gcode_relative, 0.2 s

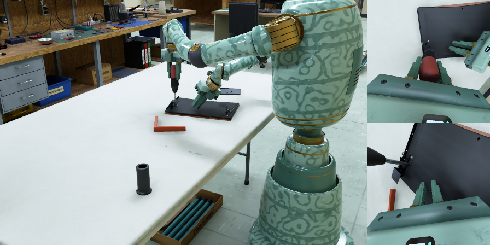R 500 64 36, 58 11 -81, -44 -79 -42, 15. L 601 86 164, 0 1 -100, -100 9 0, 36. Base. Camera -322 1530 648, 48 -79 -38, -86 -51 -2

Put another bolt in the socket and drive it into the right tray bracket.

T1 G91 G1 X0.0 Y-0.1 Z0.9 A0.0 B0.0 C0.0 S15.5
T2 G91 G1 X0.1 Y0.2 Z11.6 A0.0 B0.0 C0.0 S26.5
